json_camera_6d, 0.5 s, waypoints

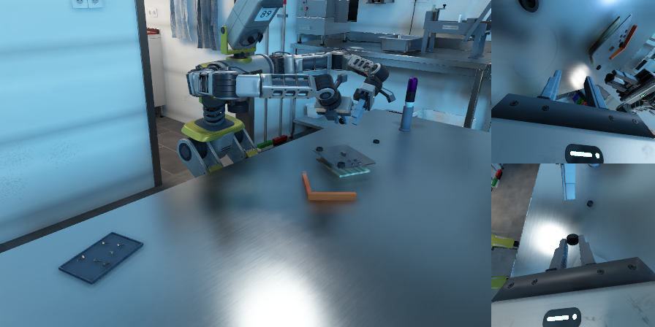R 326 -149 1329, 45 38 81, 84 11 -52, 22. L 409 -169 1448, -48 85 -21, -27 -37 -89, 44. Base. Camera 521, 0 -92 -40
{"right": {"position": [0.326, -0.149, 1.329], "rotation": [0.293, -0.917, 0.271, 0.844, 0.115, -0.525], "gripper": 0.022}, "left": {"position": [0.409, -0.169, 1.448], "rotation": [0.835, 0.370, -0.406, -0.265, -0.375, -0.888], "gripper": 0.044}, "base": [0.000, 0.000, 0.000]}

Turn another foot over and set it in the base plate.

{"right": {"position": [0.356, -0.102, 1.272], "rotation": [-0.054, -0.595, 0.802, 0.933, -0.316, -0.172], "gripper": 0.016}, "left": {"position": [0.466, -0.135, 1.456], "rotation": [0.765, 0.269, -0.585, -0.626, 0.098, -0.773], "gripper": 0.044}, "base": [0.000, 0.000, 0.000]}
